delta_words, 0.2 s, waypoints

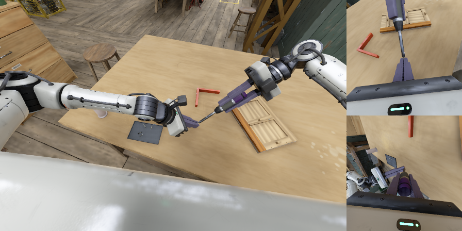R 198 380 293, -71 68 -20, 70 64 -31, 29. L 94 470 263, 66 72 20, 29 0 -96, 2. Base. Camera 541, 0 84 55, 100 0 0

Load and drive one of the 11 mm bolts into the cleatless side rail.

R left 1 up 1 near 1 tipaway 0 close 29 L right 2 tipleft 1 close 2 B500500500
